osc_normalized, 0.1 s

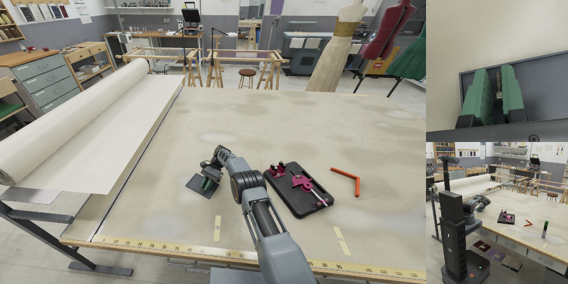R 521 259 788, -71 40 -58, 49 87 0, 13. Base. Camera 25 174 1502, 76 7 -64, 9 -100 0

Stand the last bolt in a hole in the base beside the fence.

[0.000, 0.001, 0.031, 0.000, 0.000, 0.000, 0.84, 0.000, 0.000, 0.000]
